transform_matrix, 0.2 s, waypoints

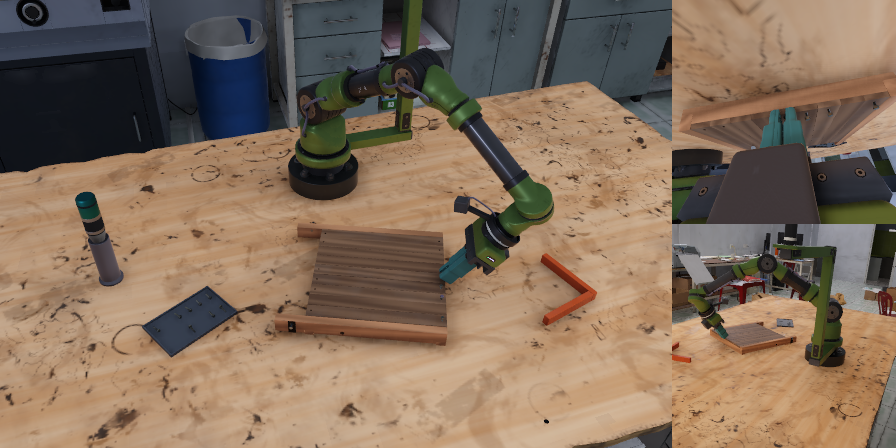R 434 123 47, -23 -52 -82, 92 -40 0, 6. Camera 1163 -335 857, -74 23 -64, 30 95 0
matrix: 0.329 0.916 -0.230 0.434 0.751 -0.401 -0.524 0.123 -0.572 0.000 -0.820 0.047; gripper: 0.006

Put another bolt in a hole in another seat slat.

matrix: 0.329 0.916 -0.230 0.434 0.751 -0.401 -0.524 0.123 -0.572 -0.001 -0.820 0.045; gripper: 0.000
